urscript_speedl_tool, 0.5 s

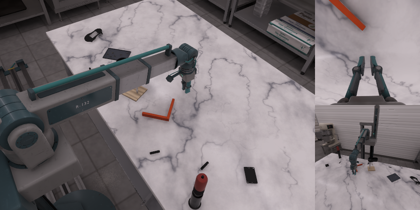R 142 923 895, 6 100 4, -49 0 87, 15. Base. Camera 972, 0 76 65, 100 0 0

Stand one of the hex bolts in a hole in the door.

speedl(in_tool([-0.031, 0.223, 0.004, -0.01, 0.02, -0.21]), a=5)
rq_move(224)
set_base([0.000, 0.000, 0.000])
